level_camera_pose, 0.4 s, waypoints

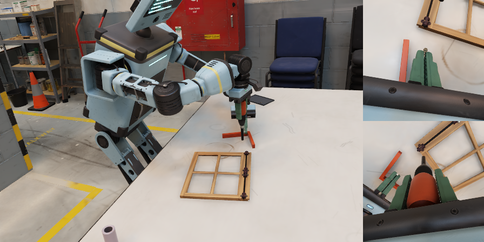R 181 557 1210, 0 100 1, -58 1 -81, 38. L 207 693 1321, -10 64 -76, -99 0 12, 2. Base. Camera 755, -5 42 91, 99 11 0
R545639553500600501442501419038 L552673580490564424401500512002 B500500500

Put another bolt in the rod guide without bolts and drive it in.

R545639553500600501442501419000 L549675566486537408401500515003
